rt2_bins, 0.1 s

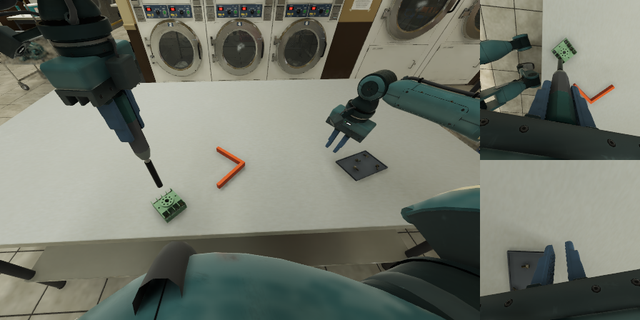R 438 -446 91, 12 6 -99, 90 42 13, 18. L 411 79 294, 0 0 -100, 92 -39 0, 28. Base. Head -17 46. Camera 106 -24 483, 66 -21 -72, -30 -95 0

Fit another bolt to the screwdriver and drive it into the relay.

0 128 117 127 128 132 107 224 128 128 128 128 128 128 255 128 128 128 128 128
